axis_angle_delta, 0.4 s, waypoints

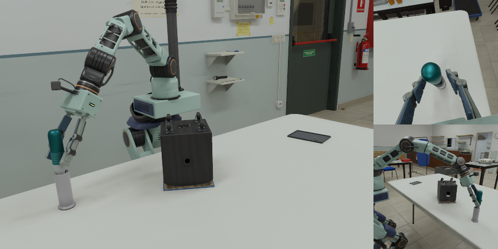R 497 -629 914, 15 -56 -82, -97 -26 0, 60. Base. Camera 1351 -810 1216, -79 55 -28, 59 81 -5

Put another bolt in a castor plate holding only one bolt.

position: -1.1 3.6 10.0; rotation: 0.20 0.60 -0.77 0.2; gripper: 6.0
base: 0.0 0.0 0.0
